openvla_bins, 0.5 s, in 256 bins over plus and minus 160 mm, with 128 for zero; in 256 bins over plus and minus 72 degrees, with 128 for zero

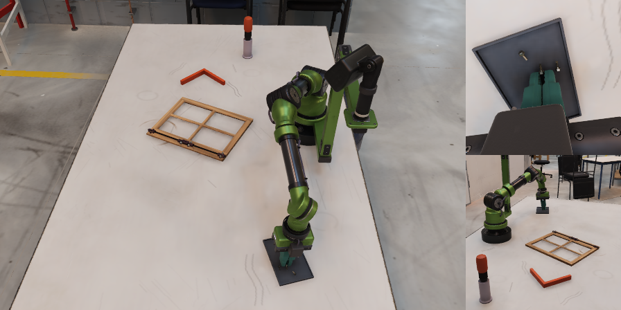R 144 284 1186, -10 73 68, -98 3 -17, 6. Camera 1043, -1 -72 -69

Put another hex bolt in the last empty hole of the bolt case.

119 97 115 132 138 138 0
